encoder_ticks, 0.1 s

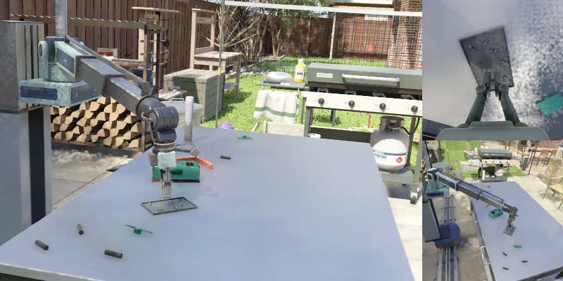R joints 44 82 234 235 3 -81 105, 726 -630 48, 6 2 -100, 51 -86 1, 6. Torso joints 675. Base. Camera 1145 -2028 555, -20 95 -23, 98 21 5
2545,2981,234,235,2084,1126,3243,6,675,0,0,2048

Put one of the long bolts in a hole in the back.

2564,2983,203,203,2213,1165,3217,0,675,0,0,2048
